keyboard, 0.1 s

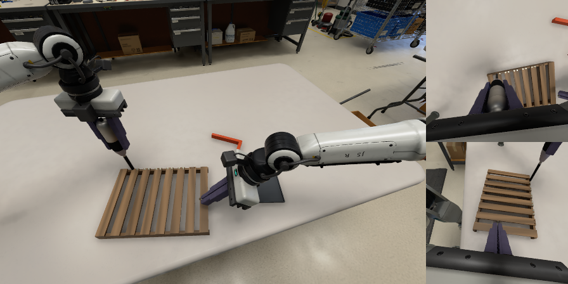R -18 471 206, -59 81 -2, -3 1 100, 2. L -278 376 330, -1 100 -1, 100 0 -2, 36. Base. Head 1 48. Camera 542, 0 74 67, 100 0 0

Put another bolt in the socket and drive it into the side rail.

R> a2 f6 s2 x2 L> x10
